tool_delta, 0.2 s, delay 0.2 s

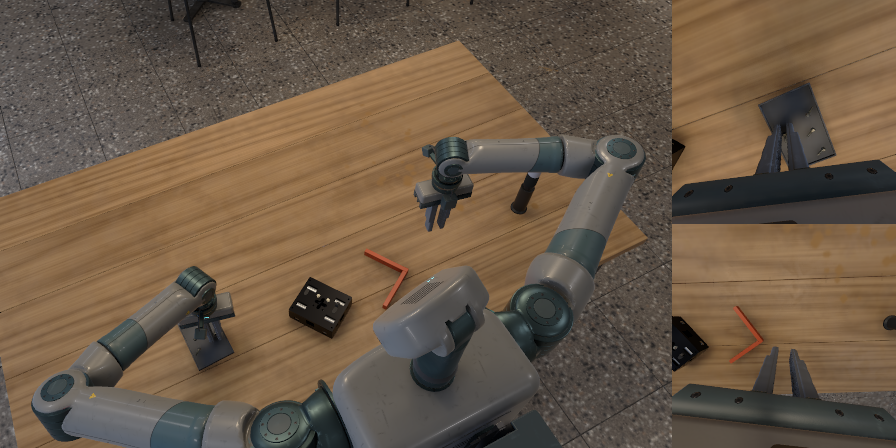R 261 1226 839, 0 100 0, 96 0 28, 21. L -298 1387 603, 0 100 0, -96 0 -26, 10. Base. Camera 1403, 1 83 56, 100 -1 0

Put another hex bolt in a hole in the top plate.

R500500500 L500500501500500500490 B500500500
